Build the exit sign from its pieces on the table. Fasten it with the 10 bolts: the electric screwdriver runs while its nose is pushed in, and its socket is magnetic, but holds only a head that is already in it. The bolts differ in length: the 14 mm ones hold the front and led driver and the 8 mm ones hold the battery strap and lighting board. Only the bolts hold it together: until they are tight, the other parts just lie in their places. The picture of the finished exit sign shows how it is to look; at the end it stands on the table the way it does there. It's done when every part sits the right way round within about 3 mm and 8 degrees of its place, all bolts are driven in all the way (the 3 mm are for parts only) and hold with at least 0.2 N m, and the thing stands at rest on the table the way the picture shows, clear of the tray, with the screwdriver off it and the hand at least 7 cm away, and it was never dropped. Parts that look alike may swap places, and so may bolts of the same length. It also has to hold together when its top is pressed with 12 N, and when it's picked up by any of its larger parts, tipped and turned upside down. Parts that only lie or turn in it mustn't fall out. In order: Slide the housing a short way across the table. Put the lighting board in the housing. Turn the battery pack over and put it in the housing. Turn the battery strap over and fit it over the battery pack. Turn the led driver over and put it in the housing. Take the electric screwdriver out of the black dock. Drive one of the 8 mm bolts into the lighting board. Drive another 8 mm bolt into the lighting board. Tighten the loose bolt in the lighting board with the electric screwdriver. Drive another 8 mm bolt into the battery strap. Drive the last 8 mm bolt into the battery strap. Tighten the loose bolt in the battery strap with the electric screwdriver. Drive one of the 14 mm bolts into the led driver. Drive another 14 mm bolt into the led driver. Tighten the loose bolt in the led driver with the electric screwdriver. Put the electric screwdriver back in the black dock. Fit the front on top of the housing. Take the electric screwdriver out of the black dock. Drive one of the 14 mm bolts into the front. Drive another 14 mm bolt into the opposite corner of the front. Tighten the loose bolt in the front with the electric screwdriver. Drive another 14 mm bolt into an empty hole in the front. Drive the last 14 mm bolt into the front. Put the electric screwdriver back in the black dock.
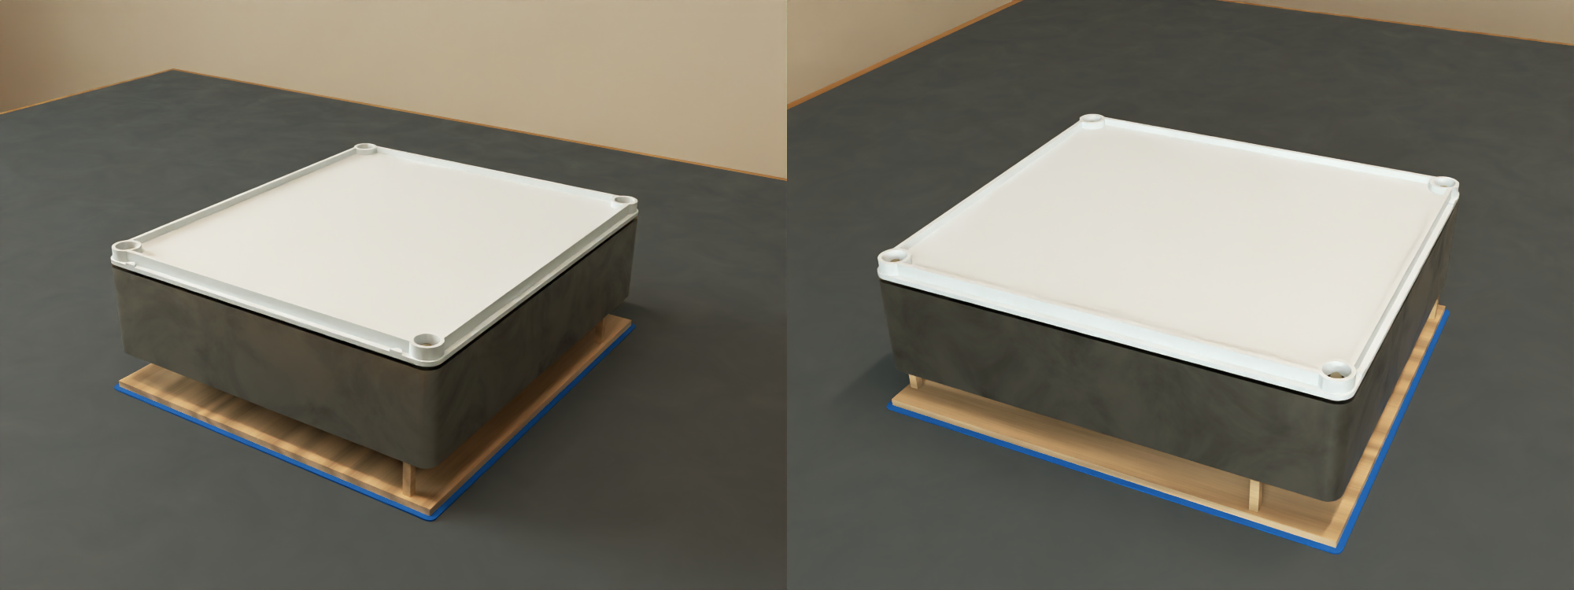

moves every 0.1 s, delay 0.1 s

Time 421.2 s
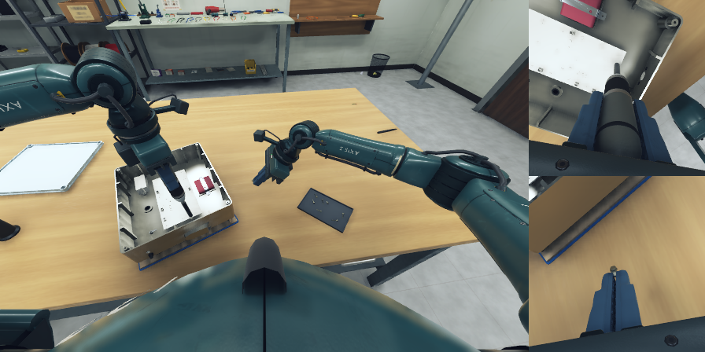C548 R494613344443582499499500600002e586562301 L449579316501600501564500423030e382529280 E500548

hold
hold
hold
hold
hold
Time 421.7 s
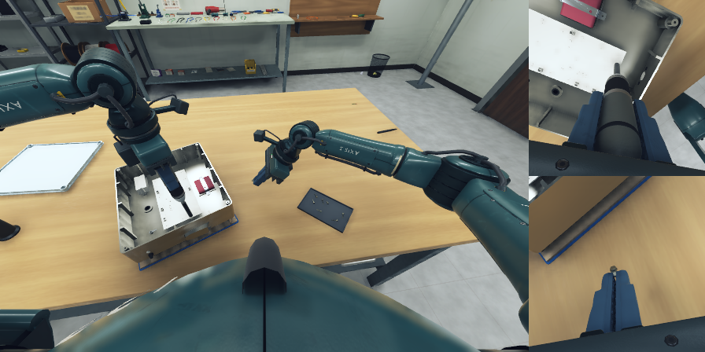C548 R494613344443582499499500600002e586562301 L449579316501600501564500423030e382529280 E500548

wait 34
L500499499
L500496500
L500490500
L500482500
L500474500
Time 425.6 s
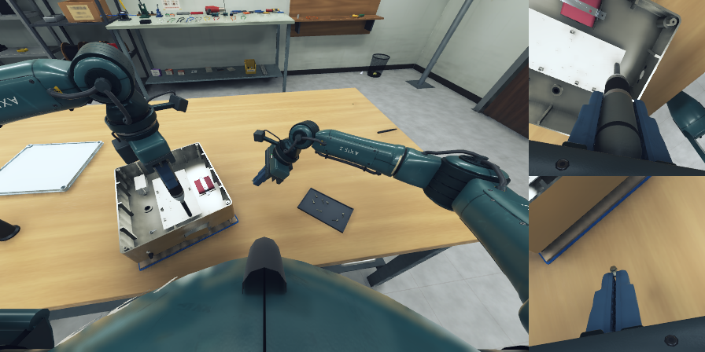C548 R494613344443582499499500600002e586562301 L449577316501600500564499423030e382529280 E500548

L501468502501500498500
L504463506501500496500
L506462512500500493500
L509465520500500489500
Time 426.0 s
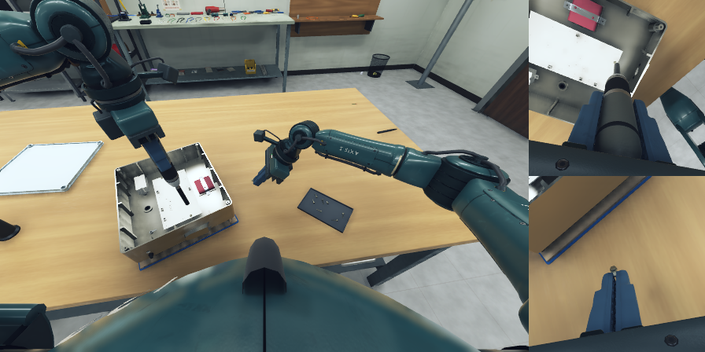C548 R494613344443582499499500600002e586562301 L450563318505600501564497423030e383525281 E500548

L510472526500500485500e502495502
L511486531500500481500
L511501535501500479500
L511516533501500478500
